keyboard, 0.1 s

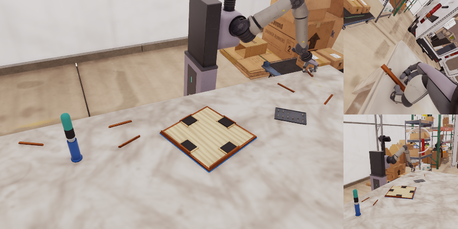R 825 914 1591, 0 100 0, 100 0 9, 10, tips 14 23 91, 14 55 91, 6 36 62, -8 34 55. Base. Camera 914, 0 61 79, 100 0 0

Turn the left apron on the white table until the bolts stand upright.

> r3 w1 q3
